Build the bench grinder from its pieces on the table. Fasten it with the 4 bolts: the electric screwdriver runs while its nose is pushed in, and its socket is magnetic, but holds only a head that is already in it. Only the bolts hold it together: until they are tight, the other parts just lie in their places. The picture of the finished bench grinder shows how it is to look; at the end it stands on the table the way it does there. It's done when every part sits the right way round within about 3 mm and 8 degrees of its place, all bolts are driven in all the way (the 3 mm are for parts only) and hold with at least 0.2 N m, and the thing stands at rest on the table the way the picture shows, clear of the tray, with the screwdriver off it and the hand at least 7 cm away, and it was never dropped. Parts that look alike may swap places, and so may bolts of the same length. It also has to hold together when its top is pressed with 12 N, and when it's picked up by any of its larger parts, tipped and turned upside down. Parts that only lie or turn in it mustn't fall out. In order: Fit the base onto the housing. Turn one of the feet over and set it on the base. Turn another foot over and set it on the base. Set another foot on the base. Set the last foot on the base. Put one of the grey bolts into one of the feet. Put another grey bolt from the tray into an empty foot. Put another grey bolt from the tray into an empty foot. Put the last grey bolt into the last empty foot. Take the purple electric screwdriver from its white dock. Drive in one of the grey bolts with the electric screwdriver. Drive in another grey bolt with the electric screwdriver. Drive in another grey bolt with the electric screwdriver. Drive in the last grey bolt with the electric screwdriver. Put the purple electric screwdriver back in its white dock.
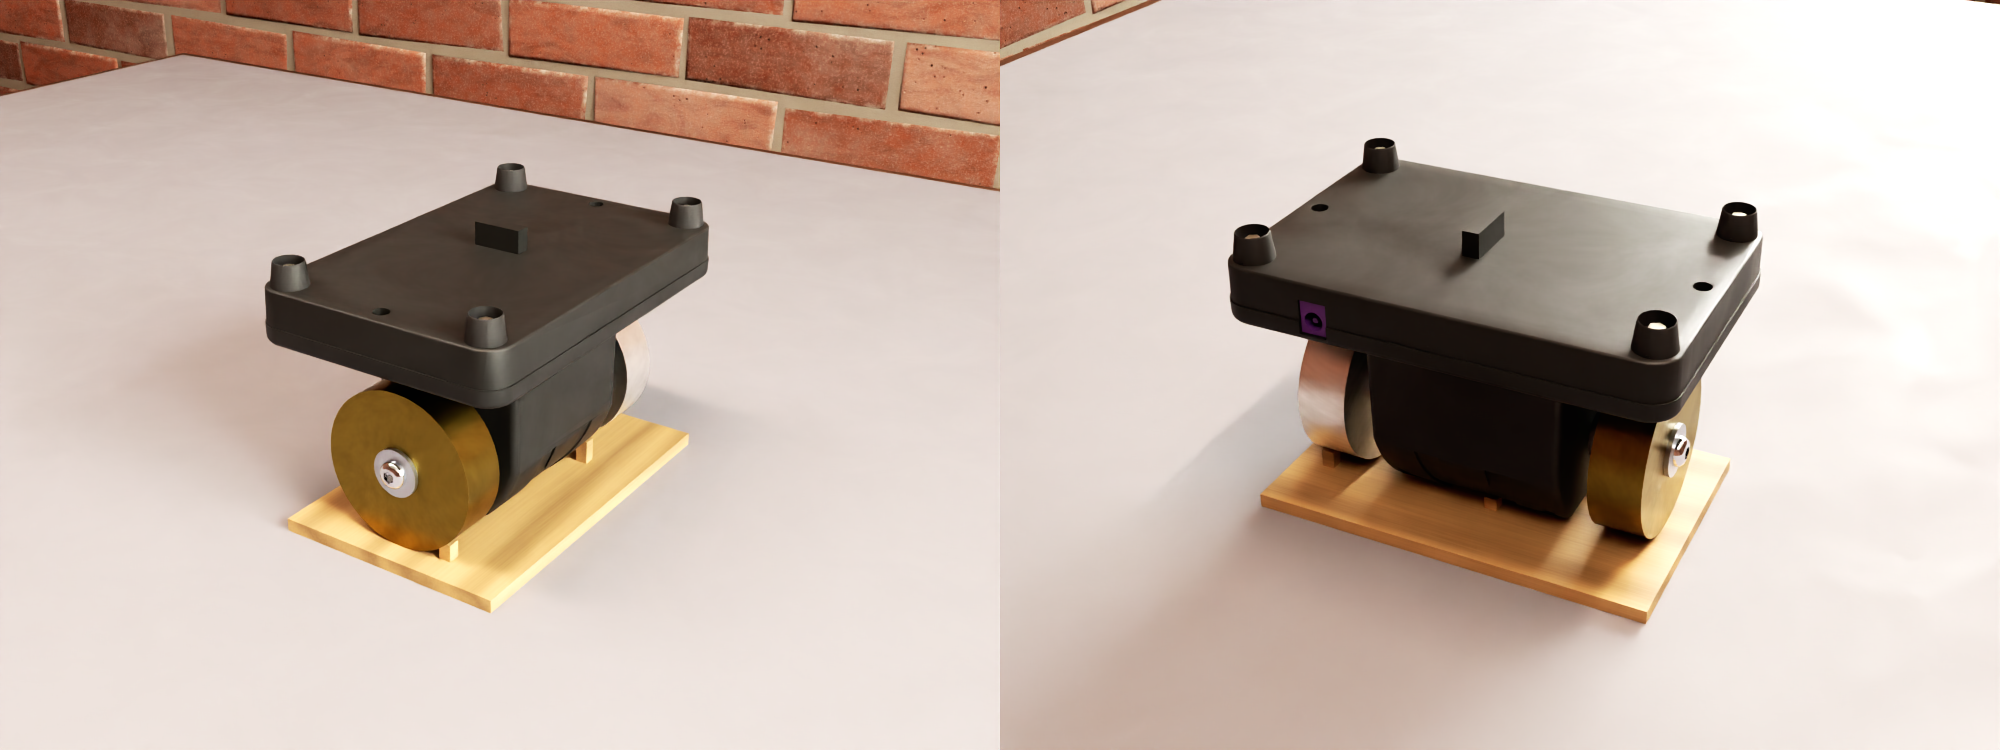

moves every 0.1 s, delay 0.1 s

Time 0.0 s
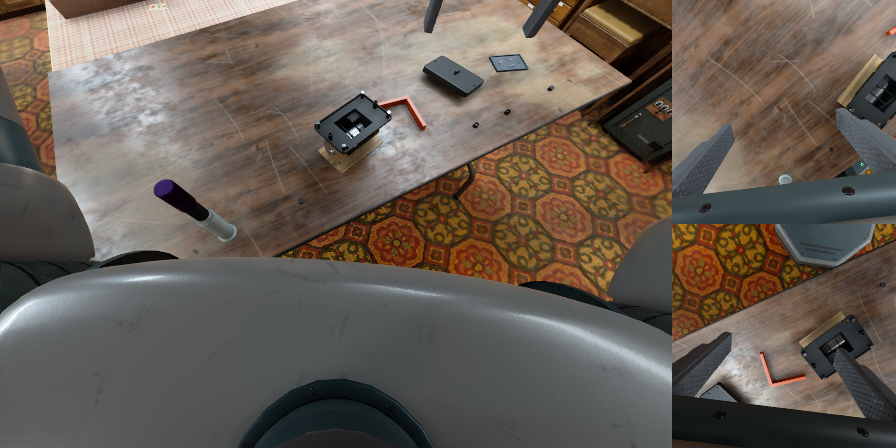C569 R554549343500600499400500508128e626520319 L453555381500600500600500491128e391524336 E505569

R500499499 L500499499
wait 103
B500498502
B500490509
B501480518
B502469528
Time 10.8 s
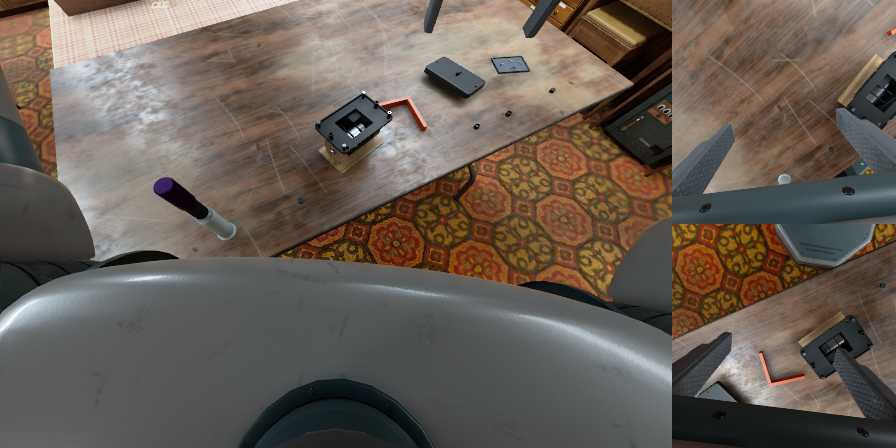C569 R555549344500600499400501507128e628520321 L453555380500600500600500493128e393524334 E505569

B503459536
B504451544
B505445550
B506440555
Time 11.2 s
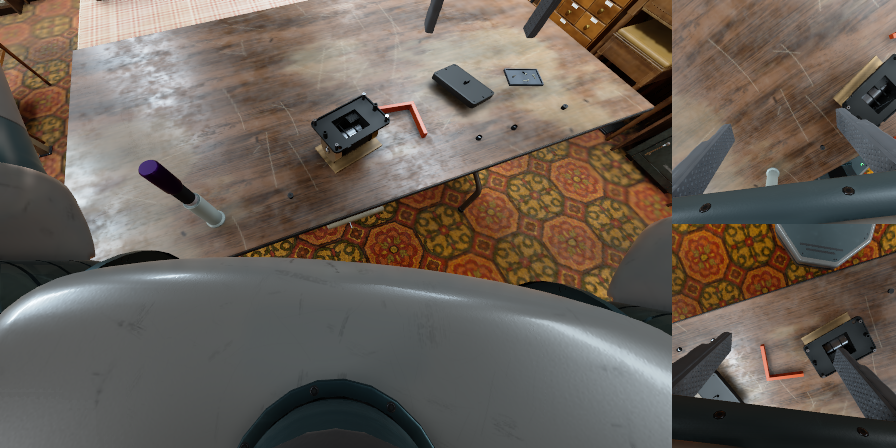C569 R550546348500600499400500504128e623517327 L448552381500600500600500496128e388522334 E505569

B506436558
B507434560
B507434561
B506435559
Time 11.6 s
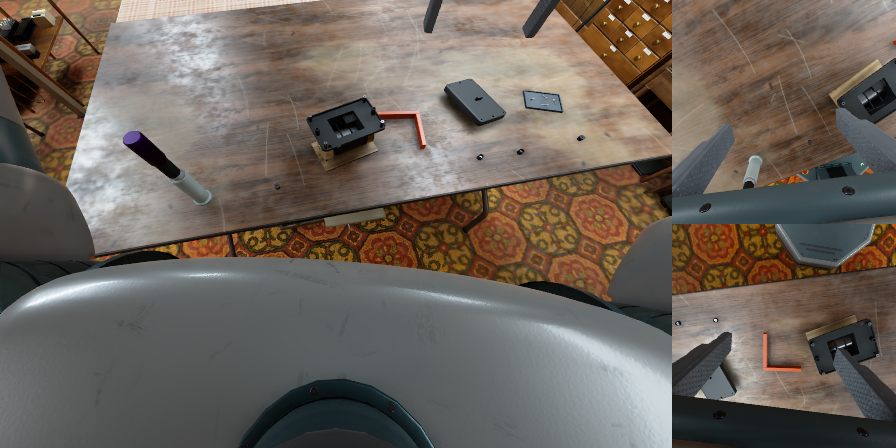C569 R548549343500600499400500505128e619519319 L446555378500600500600500495128e384524334 E505569

B505438556
B505444551
B504451545
B503458538
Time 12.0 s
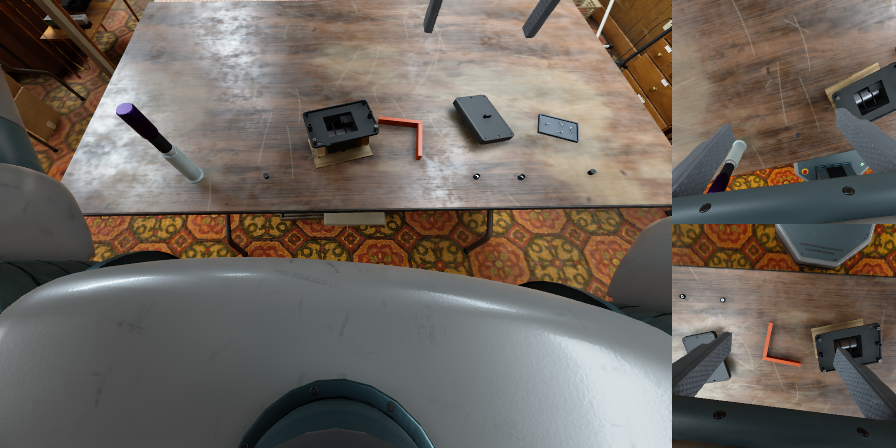C569 R555550348500600499400500505128e627521326 L453556382500600500600500495128e391526335 E505569

B503467530
B502478521
B501488511
hold
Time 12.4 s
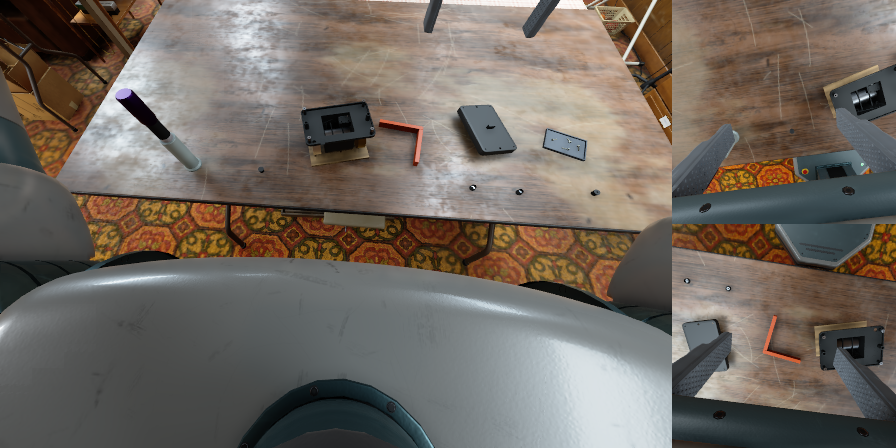C568 R549552347500600499400500509128e620523322 L449558385500600500600500491128e385527341 E505569

hold
hold
hold
hold
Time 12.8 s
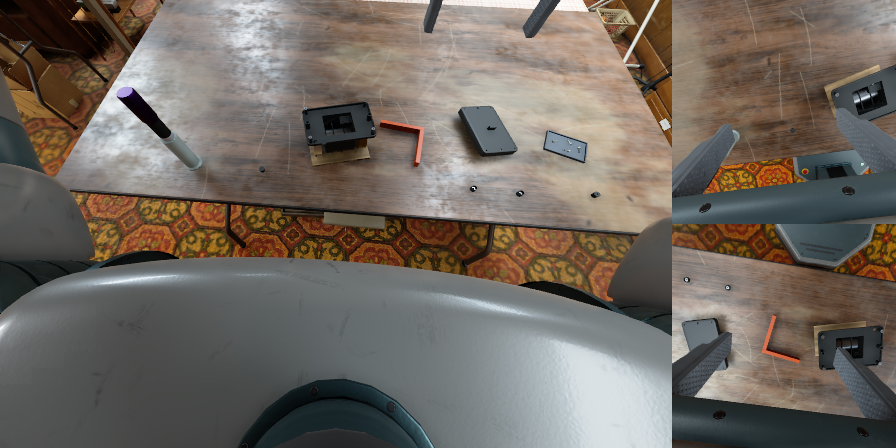C568 R549552346500600499400500509128e621522322 L449558385500600500600500491128e387527341 E505569

hold
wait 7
E500499
E496484
E490459
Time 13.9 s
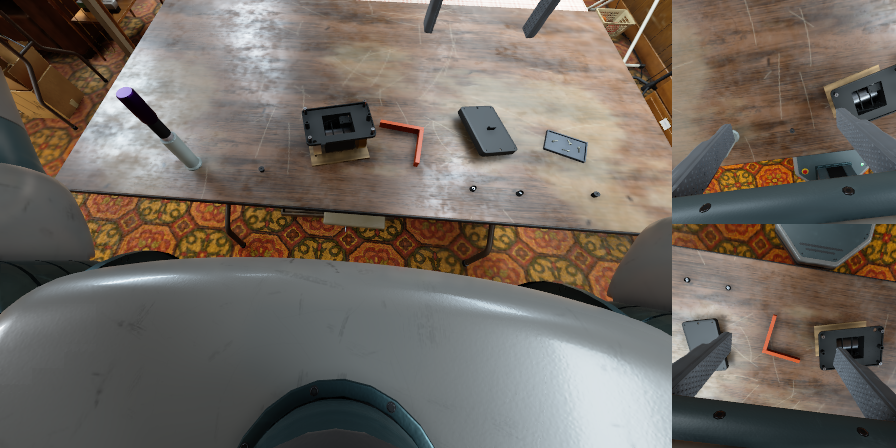C568 R549552346500600499400500509128e621523322 L449558385500600500600500491128e386527341 E505569

E484436
E482429
E486445
hold
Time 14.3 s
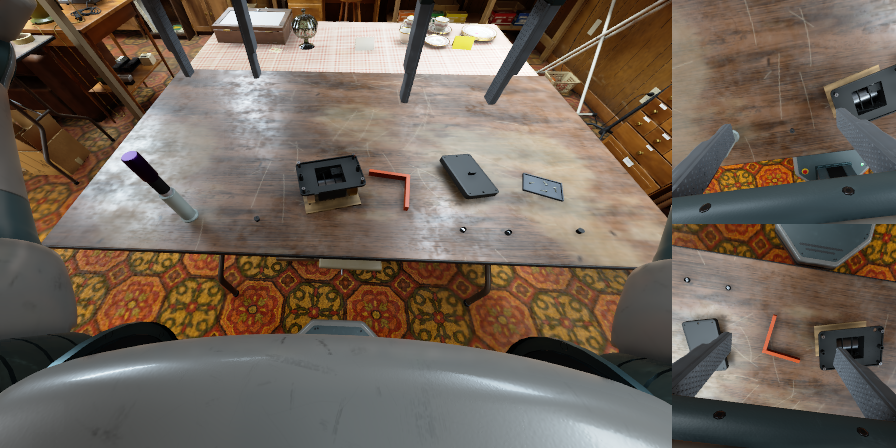C558 R544554344500600499400500505128e617525323 L442560378500600500600500495128e382530331 E501554

hold
hold
hold
hold
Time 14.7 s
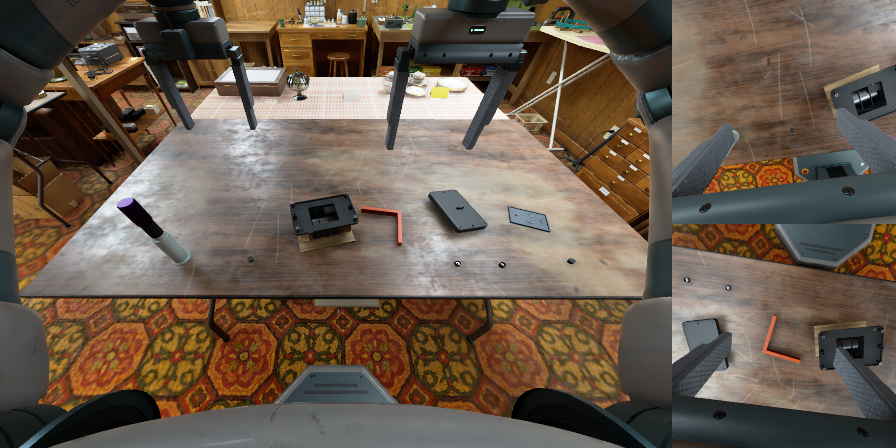C551 R540556339500600499400500500128e613526322 L436562369500600500600500500128e378531319 E500550

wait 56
R501499499500500500497
R503502500500501500500
R506506503500504500493e508500495
R513512507500508501500e517496488
R521518511500511501489e525493481
